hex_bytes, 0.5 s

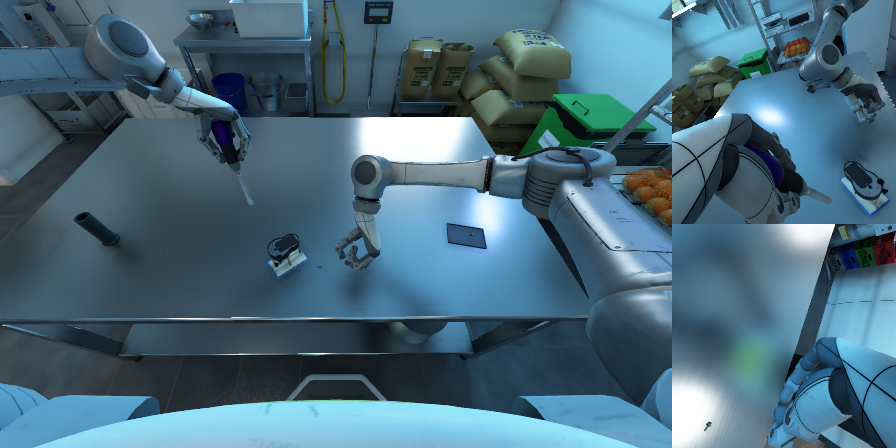R 20 561 315, -67 68 -28, 68 42 -60, 0, tips 18 40 122, 19 61 124, 7 47 80, -11 44 71. L -240 353 470, 4 98 -22, -87 -7 -50, 20, tips 16 -33 133, 27 -70 135, 7 -68 134, -12 -46 60. Base. Head 0 52. Camera 654, 0 79 61, 100 0 0

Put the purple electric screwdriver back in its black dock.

8327B188F6C29683E5FF18037F480080680D7FF800800800800800800469C1B76980B74C5F0F44800800800800800800800800800800800800800800800800800
